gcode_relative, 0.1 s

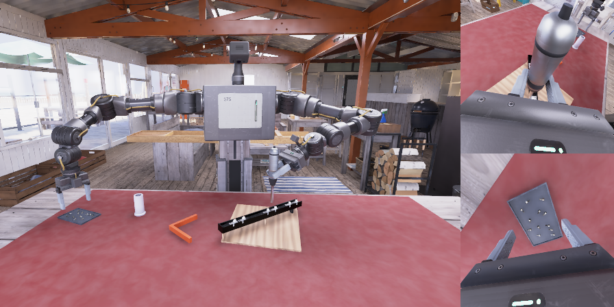R 291 -732 69, 0 0 -100, -77 64 0, 94. L 462 78 221, 23 -85 -48, -97 -26 0, 35. Base. Camera 1359 -188 527, -96 11 -24, 11 99 0

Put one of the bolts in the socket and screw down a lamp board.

T1 G91 G1 X-2.4 Y-1.7 Z-0.2 A0.0 B0.0 C-6.4 S83.0
T2 G91 G1 X0.0 Y0.0 Z0.0 A0.0 B0.0 C0.0 S0.5
